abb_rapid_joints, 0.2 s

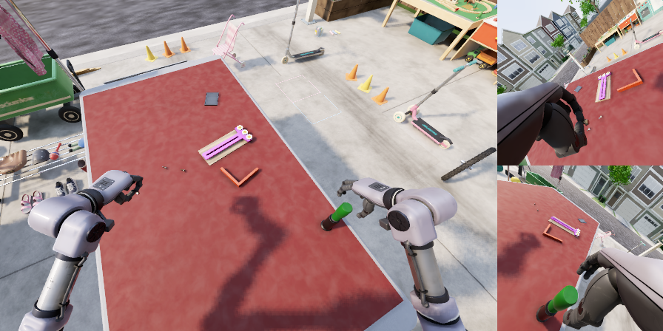R joints 6 33 120 45 -84 -5, 475 -330 1002, -2 4 -100, 90 44 0, 68, tips 15 5 124, 24 89 125, 5 88 125, -11 40 66, -27 38 59. L joints 0 38 122 38 -64 -1, 510 360 1028, 26 0 -97, -91 34 -24, 0, tips 15 -39 108, 21 -51 109, 5 -45 63, -12 -42 56, -28 -41 51. Torso joints 528. Base. Head 0 58. Camera 229 0 1627, 53 0 -85, 0 -100 0
T_ROB_R: MoveAbsJ [5.7,33.0,120.3,45.4,-83.9,-5.4], vmax, fine, tool0;
T_ROB_R: g_MoveTo 68.1;
T_ROB_R: Set_thumb [15.0,5.3,124.5];
T_ROB_R: Set_index [24.3,88.5,125.4];
T_ROB_R: Set_middle [5.0,88.2,125.0];
T_ROB_R: Set_ring [-11.3,40.2,65.9];
T_ROB_R: Set_little [-27.1,37.9,59.4];
T_ROB_L: MoveAbsJ [0.4,37.7,121.6,37.7,-63.9,-1.1], vmax, fine, tool0;
T_ROB_L: g_MoveTo 0.0;
T_ROB_L: Set_thumb [15.1,-39.2,108.0];
T_ROB_L: Set_index [21.2,-51.2,109.4];
T_ROB_L: Set_middle [5.0,-44.7,62.6];
T_ROB_L: Set_ring [-11.7,-42.5,55.9];
T_ROB_L: Set_little [-27.8,-40.5,50.7];
Set_torso [528.4];
Set_base [0.0,0.0,0.0];
Set_head [-0.1,58.0];

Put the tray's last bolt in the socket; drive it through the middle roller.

T_ROB_R: MoveAbsJ [3.4,30.5,118.2,43.0,-81.1,-8.4], vmax, fine, tool0;
T_ROB_R: g_MoveTo 68.2;
T_ROB_R: Set_thumb [15.1,5.1,124.5];
T_ROB_R: Set_index [24.1,88.5,125.5];
T_ROB_R: Set_middle [5.0,87.9,125.3];
T_ROB_R: Set_ring [-11.3,40.2,66.0];
T_ROB_R: Set_little [-27.1,37.9,59.5];
T_ROB_L: g_MoveTo 0.4;
T_ROB_L: Set_thumb [17.3,-46.6,104.6];
T_ROB_L: Set_index [20.2,-41.3,102.4];
T_ROB_L: Set_middle [5.0,-44.7,63.3];
T_ROB_L: Set_ring [-11.6,-42.5,56.6];
T_ROB_L: Set_little [-27.6,-40.6,50.7];
Set_base [0.1,-0.1,0.0];
Set_head [0.1,58.0];
